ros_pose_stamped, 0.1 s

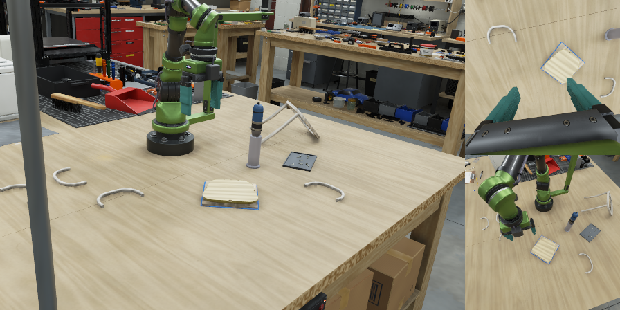R 370 -214 273, 0 0 -100, 0 100 0, 94. Camera 1208 -1032 596, -62 70 -36, 73 68 6
pose: {position: {x: 0.3695, y: -0.2135, z: 0.2729}, orientation: {x: 0.000, y: 1.000, z: 0.001, w: 0.000}}
gripper: {position: 0.0940}

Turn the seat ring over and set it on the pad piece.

pose: {position: {x: 0.3689, y: -0.2094, z: 0.2724}, orientation: {x: -0.004, y: 1.000, z: 0.005, w: 0.003}}
gripper: {position: 0.0540}
